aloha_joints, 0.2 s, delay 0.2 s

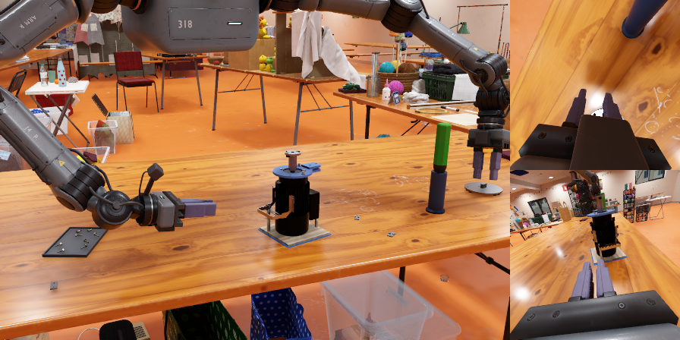R joints 32 62 -103 102 13 39 -149, 259 -120 846, 12 98 -15, 99 -13 0, 12. L joints 72 67 -112 54 -44 31 3, 453 621 835, 18 -24 -95, -98 -12 -15, 33. Torso joints 478. Base. Camera 1160 -602 1236, -79 53 -29, 56 83 -1
[1.257, 1.172, -1.954, 0.938, -0.767, 0.539, 0.051, 0.35, 0.557, 1.074, -1.797, 1.774, 0.219, 0.682, -2.608, 0.12, 0.478, 0.000, 0.000, 0.000]

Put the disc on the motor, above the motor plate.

[1.347, 1.130, -2.079, 0.851, -0.914, 0.421, -0.112, 0.27, 0.557, 1.074, -1.797, 1.774, 0.219, 0.682, -2.608, 0.12, 0.478, 0.000, 0.000, 0.000]
